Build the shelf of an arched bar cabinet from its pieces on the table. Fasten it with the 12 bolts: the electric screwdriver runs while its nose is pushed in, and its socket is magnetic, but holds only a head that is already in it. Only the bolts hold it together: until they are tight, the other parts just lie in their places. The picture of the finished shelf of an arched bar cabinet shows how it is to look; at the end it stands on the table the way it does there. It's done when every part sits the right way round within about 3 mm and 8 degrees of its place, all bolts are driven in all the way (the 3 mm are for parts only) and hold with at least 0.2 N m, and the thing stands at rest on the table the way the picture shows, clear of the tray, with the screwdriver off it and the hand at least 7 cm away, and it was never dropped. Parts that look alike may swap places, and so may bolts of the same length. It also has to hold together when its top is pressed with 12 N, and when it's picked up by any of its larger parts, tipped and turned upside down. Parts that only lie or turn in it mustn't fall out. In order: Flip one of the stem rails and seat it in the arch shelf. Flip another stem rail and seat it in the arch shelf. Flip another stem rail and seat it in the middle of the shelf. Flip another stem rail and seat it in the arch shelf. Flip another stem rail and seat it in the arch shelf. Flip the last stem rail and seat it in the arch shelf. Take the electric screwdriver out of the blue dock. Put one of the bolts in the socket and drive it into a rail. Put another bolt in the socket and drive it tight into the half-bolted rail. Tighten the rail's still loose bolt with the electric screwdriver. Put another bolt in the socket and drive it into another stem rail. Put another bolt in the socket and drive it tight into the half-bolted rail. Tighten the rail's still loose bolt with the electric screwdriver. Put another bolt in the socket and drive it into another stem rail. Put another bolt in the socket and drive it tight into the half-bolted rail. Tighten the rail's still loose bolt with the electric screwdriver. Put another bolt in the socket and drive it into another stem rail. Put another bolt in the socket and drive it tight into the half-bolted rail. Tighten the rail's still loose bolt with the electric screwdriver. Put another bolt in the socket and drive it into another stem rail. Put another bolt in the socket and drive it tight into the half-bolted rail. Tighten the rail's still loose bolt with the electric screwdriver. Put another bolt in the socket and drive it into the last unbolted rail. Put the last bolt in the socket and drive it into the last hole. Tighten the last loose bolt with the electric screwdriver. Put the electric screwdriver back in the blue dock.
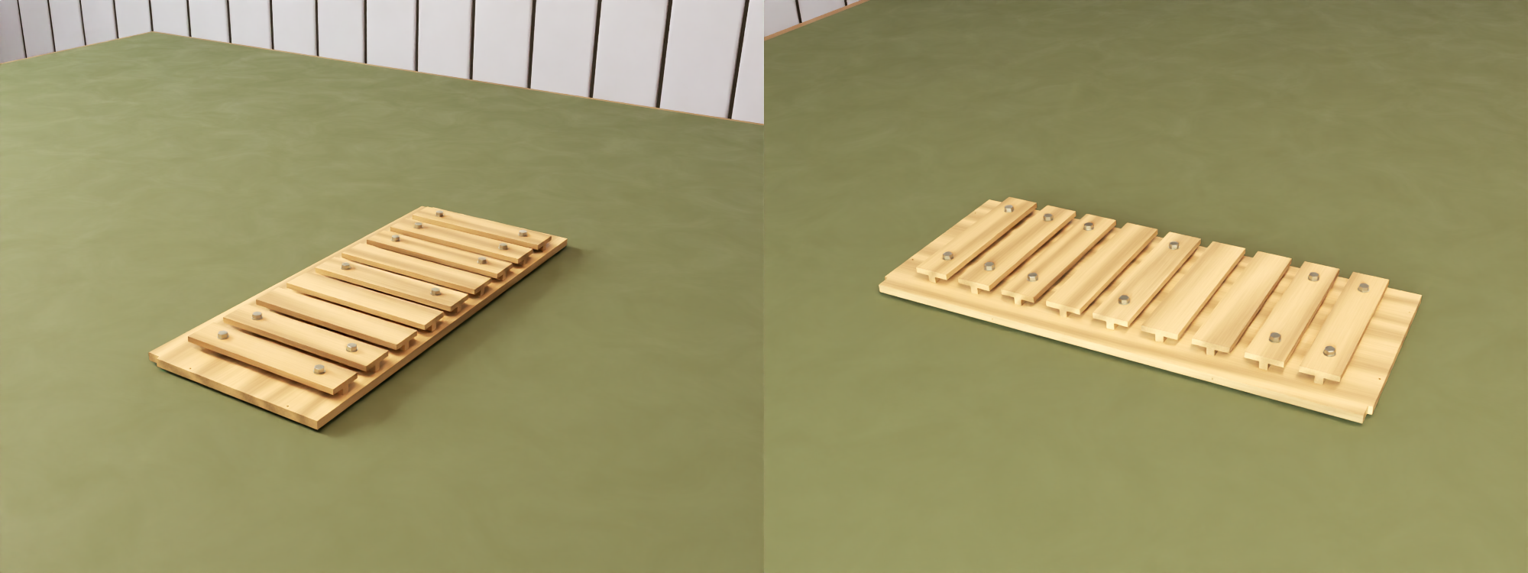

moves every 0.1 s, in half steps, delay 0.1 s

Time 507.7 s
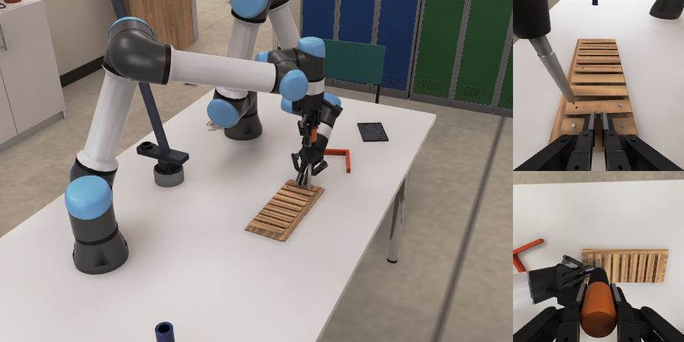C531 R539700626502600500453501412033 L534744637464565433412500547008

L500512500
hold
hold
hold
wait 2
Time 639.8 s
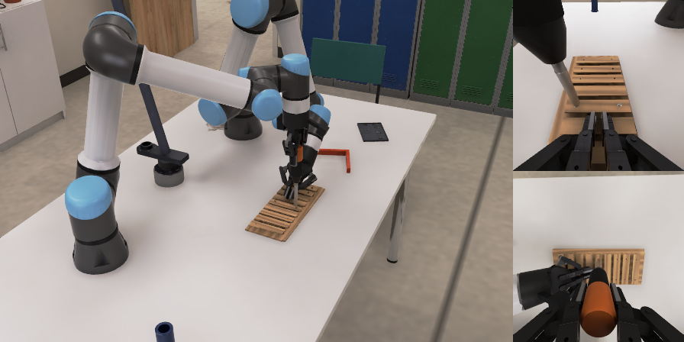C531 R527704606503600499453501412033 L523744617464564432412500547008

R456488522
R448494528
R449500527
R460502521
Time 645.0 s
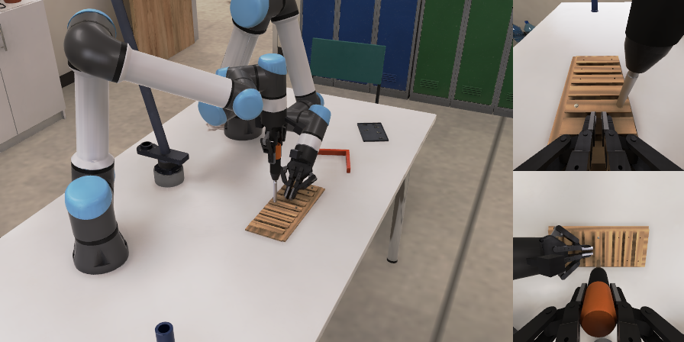C531 R512707614502600499453500412033 L523744617464564432412500547008

hold
R500508500
hold
hold
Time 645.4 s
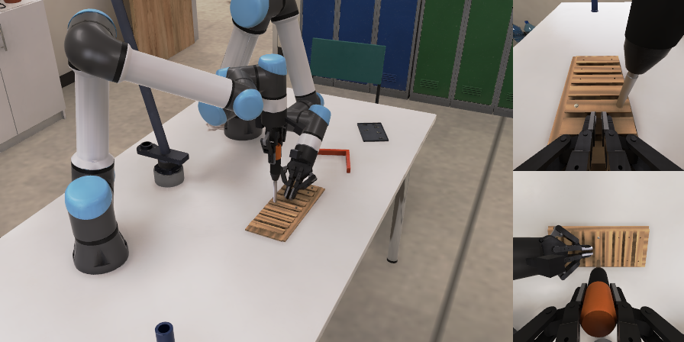C531 R512708614502600499453500412033 L523744617464564432412500547008

hold
hold
hold
hold
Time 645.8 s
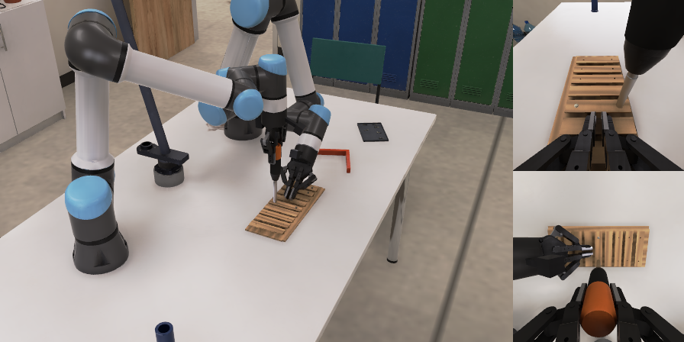C531 R512708614502600499453500412033 L523744617464564432412500547008

hold
hold
hold
hold
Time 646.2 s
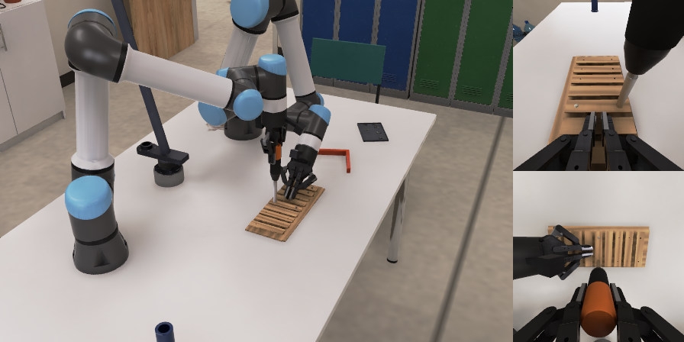C531 R512708614502600499454500411033 L523744617464564432412500547008

hold
hold
hold
hold
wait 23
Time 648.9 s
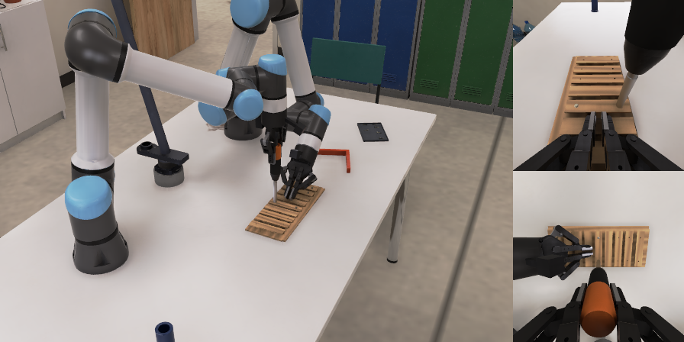C531 R512708614502600499453500411033 L523744617464564432412500547008

hold
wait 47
R500504500
R500500500
R500494500
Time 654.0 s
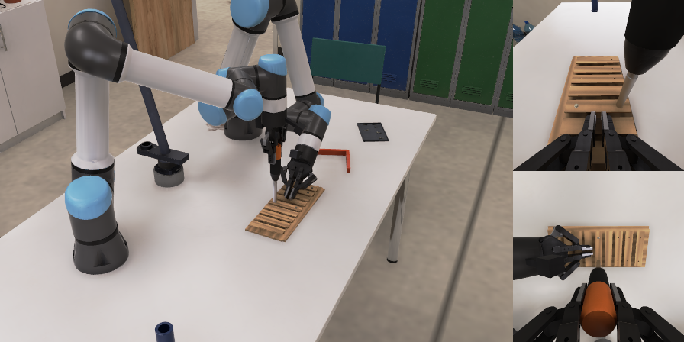C531 R512708614502600499453500412033 L523744617464564432412500547008

R500490500
R500482500
R500472500
R500472500
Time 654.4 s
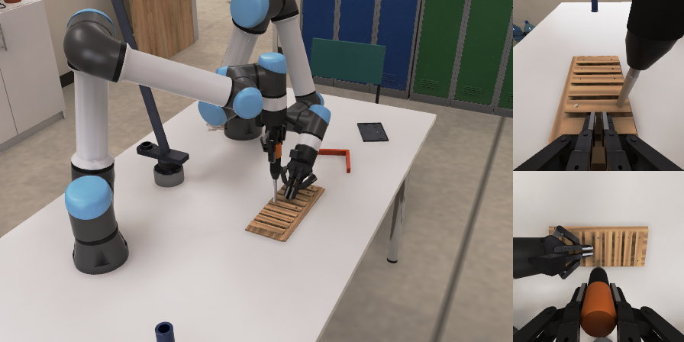C531 R512706614502600499453500412033 L523744617464564432412500547008

R500480500 L500512500
R500486500 L501506501
L503496505
L509484516504496501500
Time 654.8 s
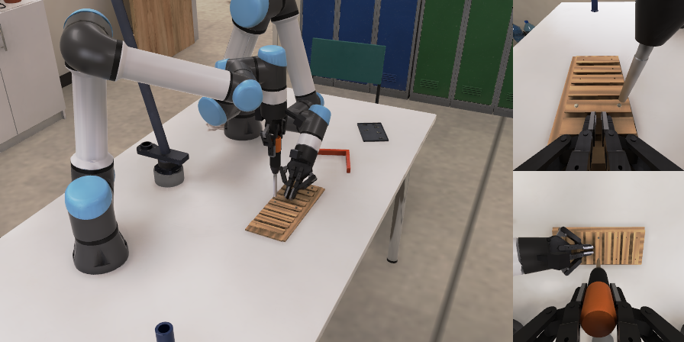C531 R512701614502600499453500412033 L523744617464564432412500547008

L516470527504494501500
L526468542509486502500
L537474557514478505500
L545486573520468510500
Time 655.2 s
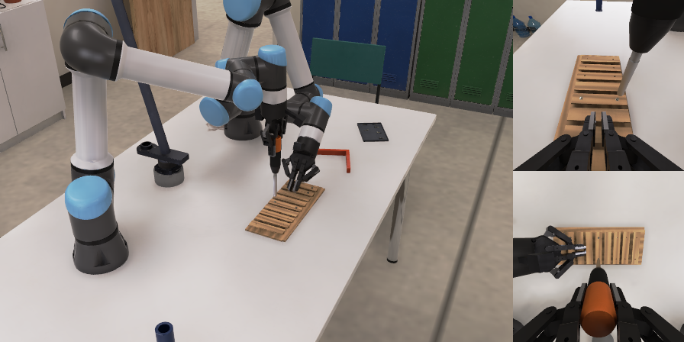C531 R512701614502600499453500412033 L527739623467566433409497542008

L550496585523460513500
L556500590526454513500
L557502589526454513500
L557502589525454514500
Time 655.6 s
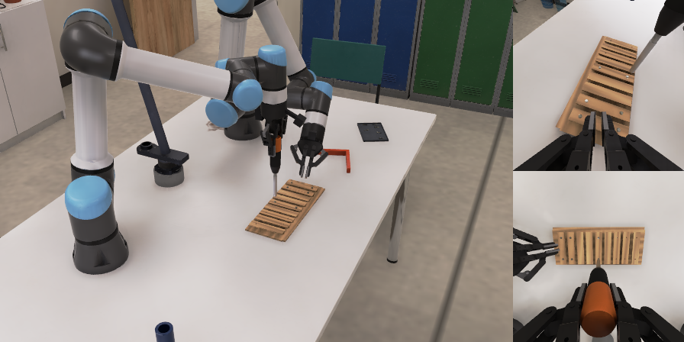C531 R512701614502600499453501412033 L538737640480574436402485513008

L559502590525452514500
L559500590525452514500
L559500593525452514500
L560500594524450516500
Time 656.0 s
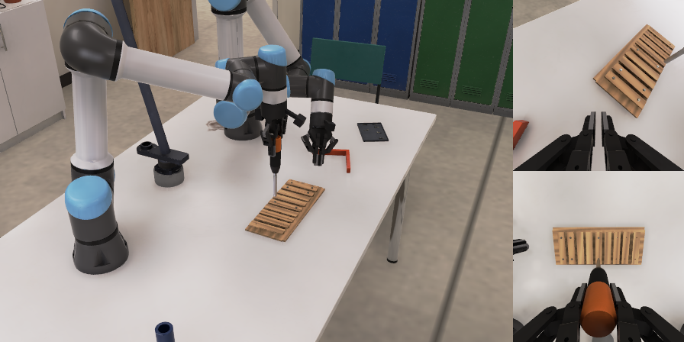C531 R512701614502600499453501412033 L551737659493583444406475476008

L559500593522450514500
L559500590522454514500
L559500590522454514500
L560500592521454513500
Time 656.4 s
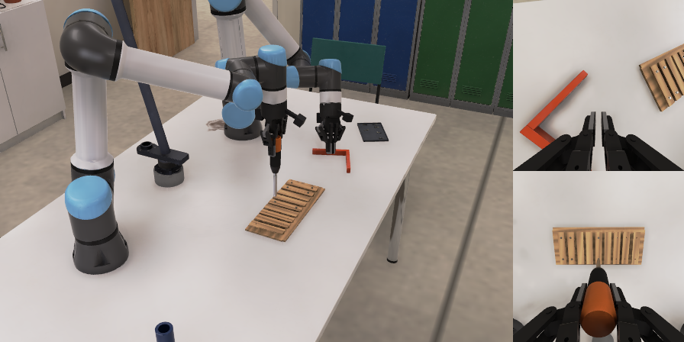C531 R512701614502600499453500412033 L563737679501590456424472441008

L560500589522454512500
L559500590521456513500
L559500593519456512500
L558500595520456510500
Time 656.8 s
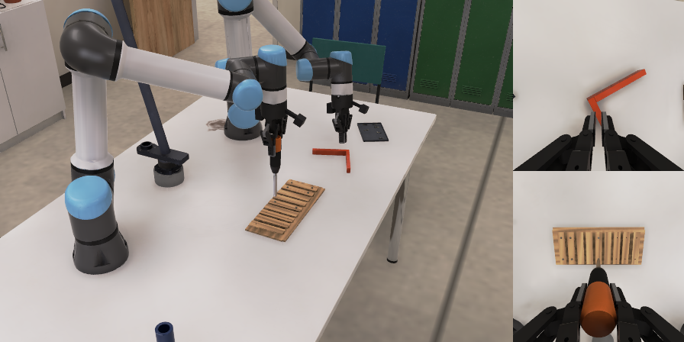C531 R512701614502600499453500412033 L576737698504595470452476416008

L556500590520458510500
L557500592520460510500
L556500593519460509500
L553504588519462509500
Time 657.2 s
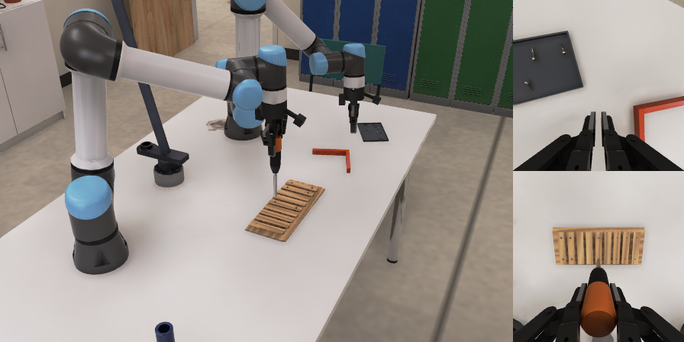C531 R512701614502600499453500412033 L589737718503599484482485403008

L550508579517464508500
L540514563514472505500
L530518548511480502500
L517520532509488502500
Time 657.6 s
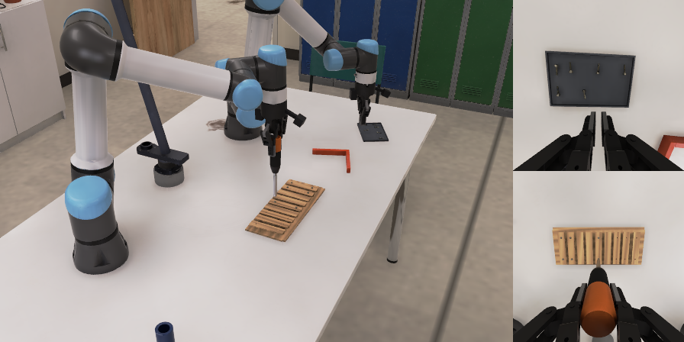C531 R512701614502600499453500412033 L599739735500600496508496400008

L508518515
L504512504501498499500
hold
hold
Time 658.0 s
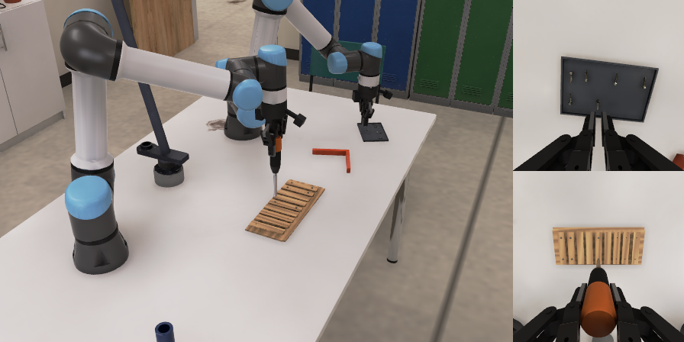C531 R512701614502600499453500412033 L602742739500600499513499401008

L500500500
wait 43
L500502500
L500506500
L499512501501502501500
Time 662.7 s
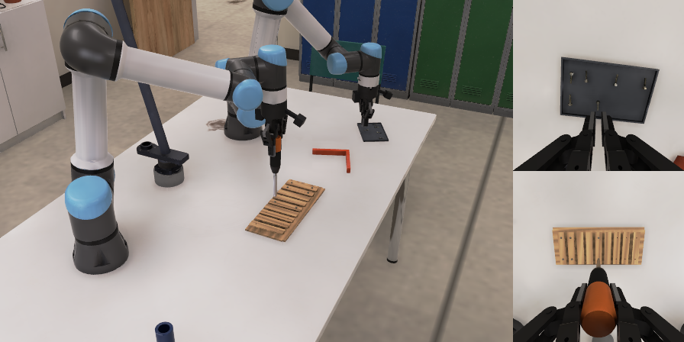C531 R512701614502600499453500412033 L602743739500600500514500401008

L500518503500504500500
L500520503500504500500
L500516500
L501512499
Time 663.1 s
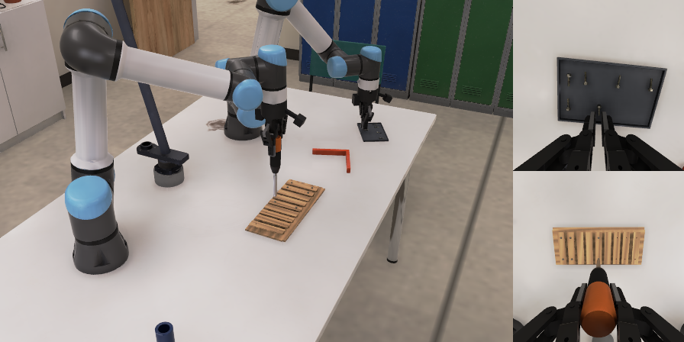C531 R512701614502600499453500412033 L602746739500600500511500401008

L501510499
L500506500
L501502499
L503500497
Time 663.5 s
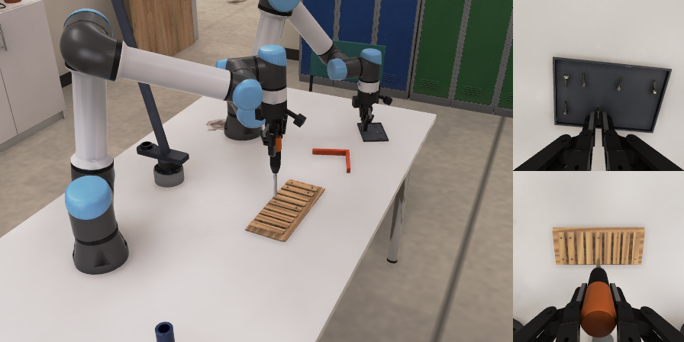C531 R512701614502600499453500412033 L602748739500600500511500401008

L506500500
L507500501
L506502500
hold
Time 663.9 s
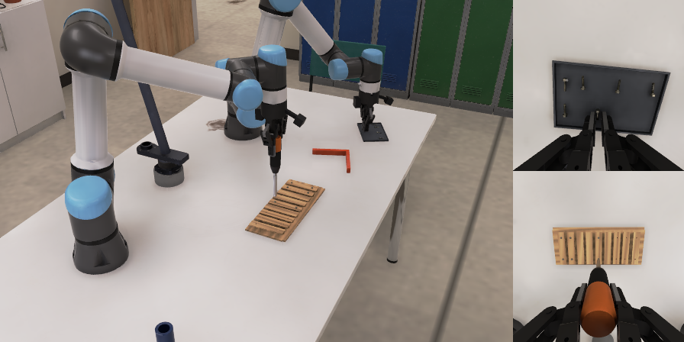C531 R512701614502600499453500412033 L603748739500600500511500401008

hold
L500502500500500500492
hold
hold
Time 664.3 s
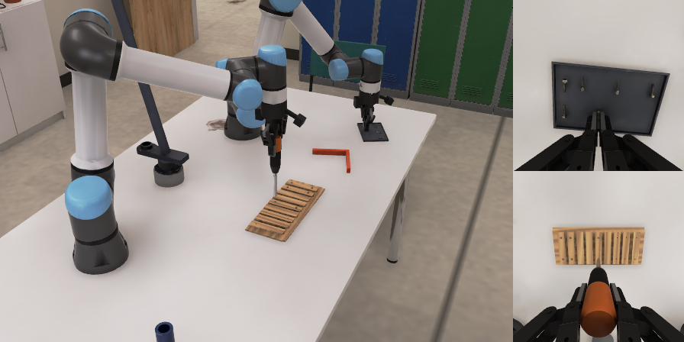C531 R512701614502600499453500412033 L603748739500600500511500401002

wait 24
R501498501
R512498511505502497500 L500496500
R525498523515504492500 L499488499
R545498540529504486500 L496480496497504500500
R563496559541502478500 L491474489496510502500
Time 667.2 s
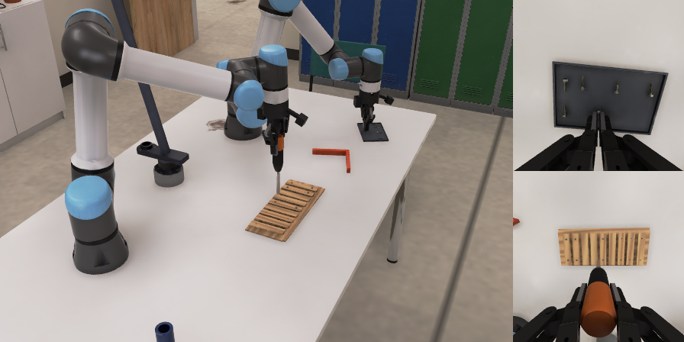C531 R514701616505600504452506412033 L603747739500600500511500401002

R573496568547500475500 L482474473492522503500
R573494571548498473500 L471478458486534504500
R560496556540498479500 L460486443480546501500
R540494539527498484500 L454494429475556501500
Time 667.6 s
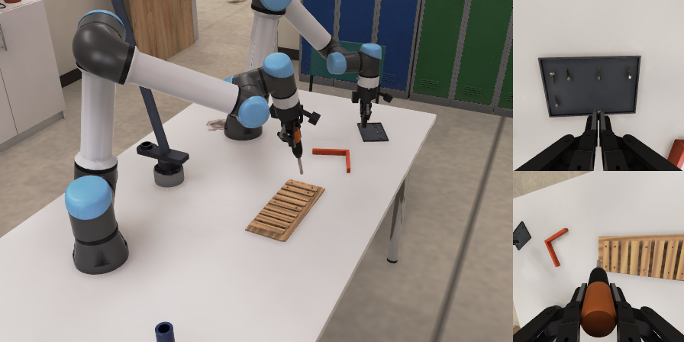C531 R529700630521592534456540420033 L599742733498600494495494400002

R521494522516498491500 L450500421470562500500
R507496507507498495500 L449502419470562497500
L446504417467562495500
R500498500501500499500 L446502417467562492500
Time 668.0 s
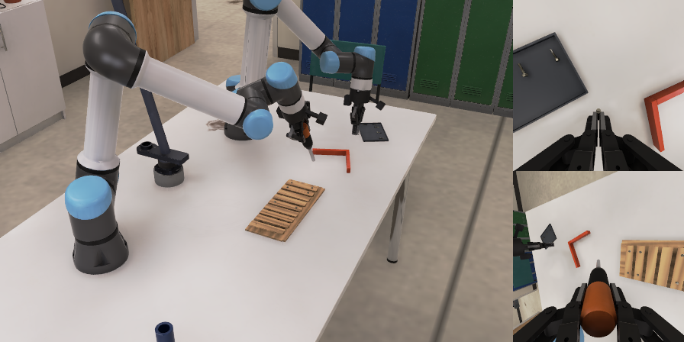C531 R535700635527585546461553425033 L588742717492597477453476415002

L443502420467560489500
L443500422465560488500
L445500421464558486500
L443502420464556484500
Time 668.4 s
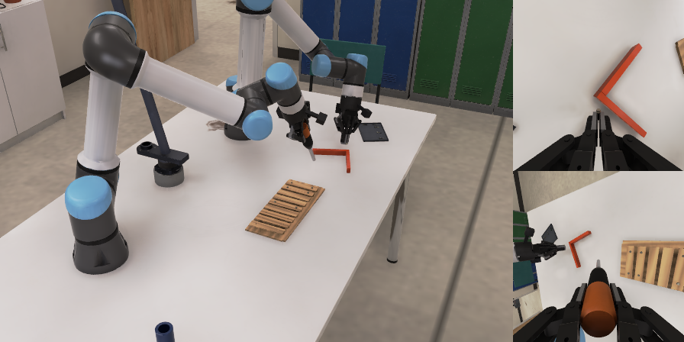C531 R535700635527584546461554425033 L576742700485590460420465452002

L442502418462556479500
L442502418462556479500
L443500420461554478500
L445500421461552478500
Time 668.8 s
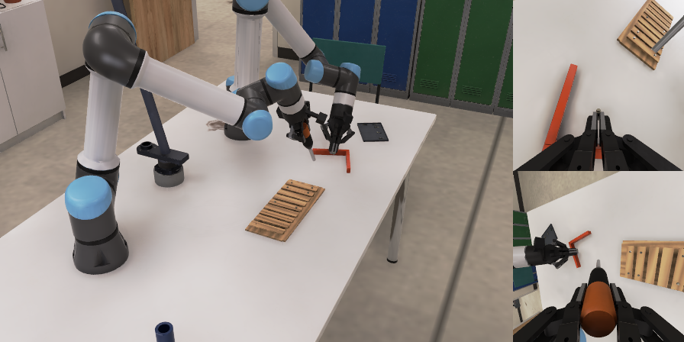C531 R535700635527584546461554425033 L563742682476581446404471499002

L449496425461546478500
L454492432465540479500
L463488445474530484500
L474486460482522490500
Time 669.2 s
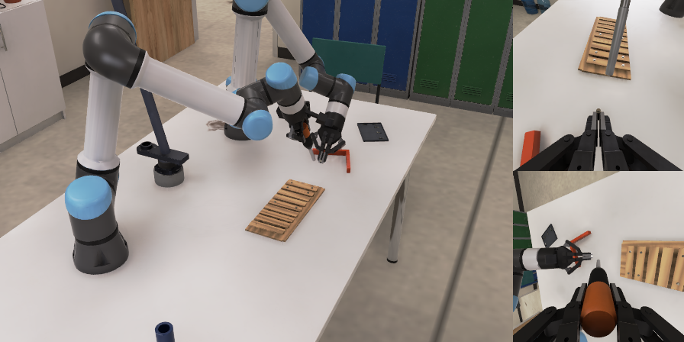C531 R535700635527584546461554425033 L552741667467569435408492538002

L484486475488512495500
L492490488
L498494496
hold
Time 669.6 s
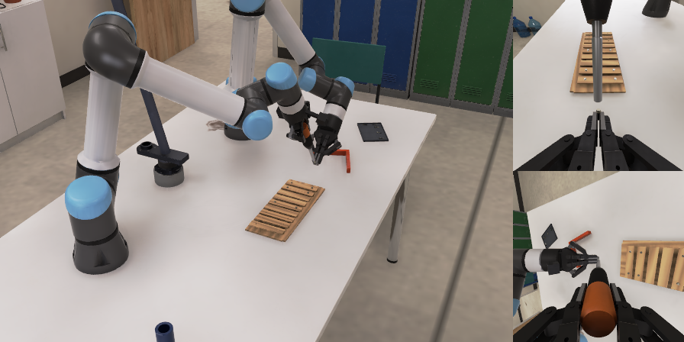C531 R535700635527584546461554425033 L548739661464565433412500548002

L500500500
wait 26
L499498499
L498494496
L497492495
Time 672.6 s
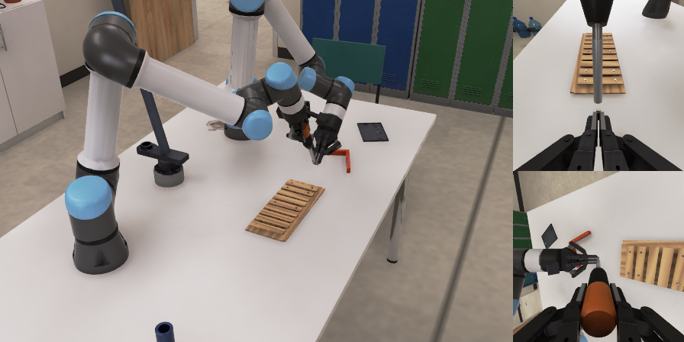C531 R535700635527584546461554425033 L548738660463565433412500548002

L498488493
L498488493
L498490493
L497492495
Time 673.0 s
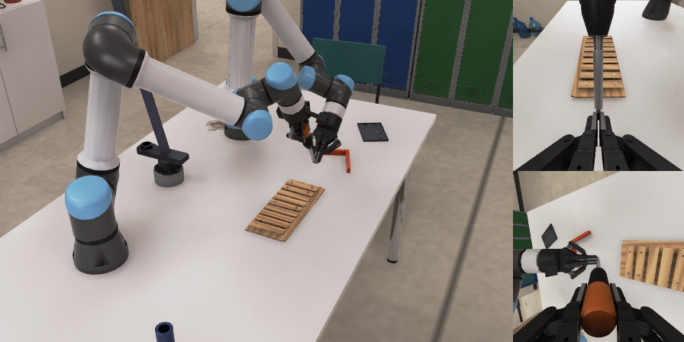C531 R535700635527584546461554425033 L547736659464565433412500547002

L497492495
R500502500 L497492495
L498492496
L498494496
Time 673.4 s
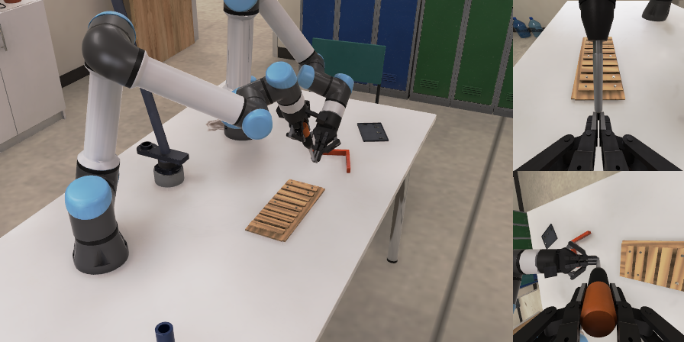C531 R535699635527584546461554425033 L547735658464565433412500547002

hold
R500504503 L500500500
L501502501
L501502501
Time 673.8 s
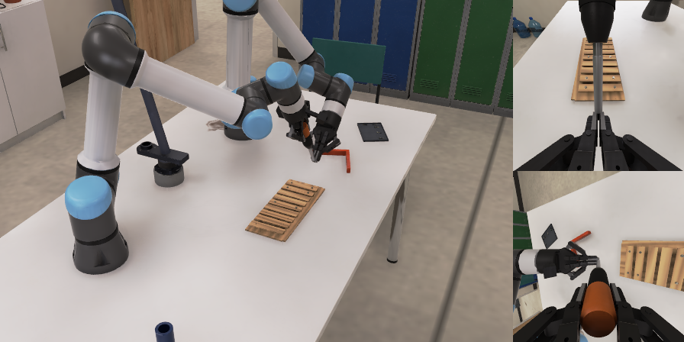C531 R535699635527584546461554425033 L547735658464565433412500548002

L501502501
hold
hold
hold
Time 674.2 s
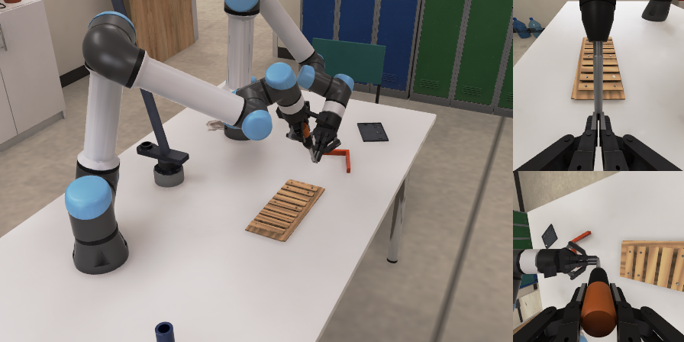C531 R535700635528584546461554425033 L547735658464565433412500548002

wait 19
L500500500500500500514
L500500500500500500508
hold
hold
hold
hold
hold
hold
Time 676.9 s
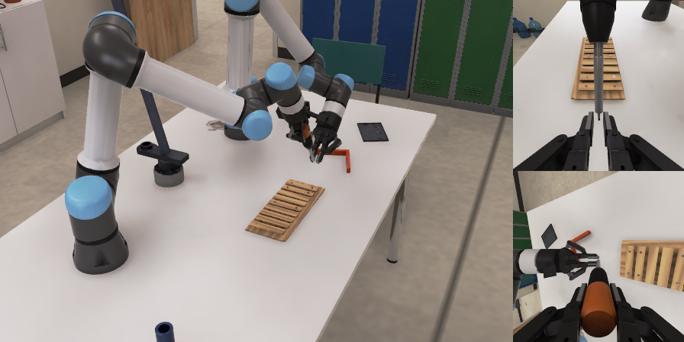C531 R535700635527584546461554425033 L547735658464565433412500548014

hold
hold
hold
hold
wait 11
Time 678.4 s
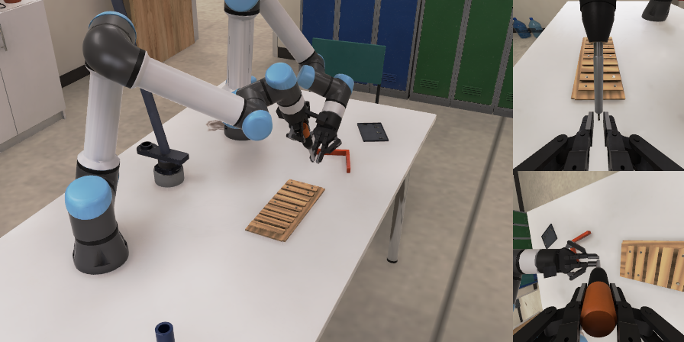C531 R535700635527584546461554425033 L547735658464565433412500548014

hold
hold
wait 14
L501500501
R501494499 L503498503
